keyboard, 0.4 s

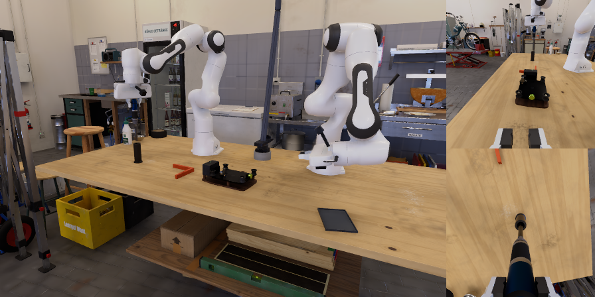R -468 152 1510, 1 100 -1, -68 0 -73, 30. L 303 292 1038, -91 15 38, 39 0 92, 16. Camera 1229, 0 25 97, 100 0 0

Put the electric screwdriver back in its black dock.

R> f15 x30
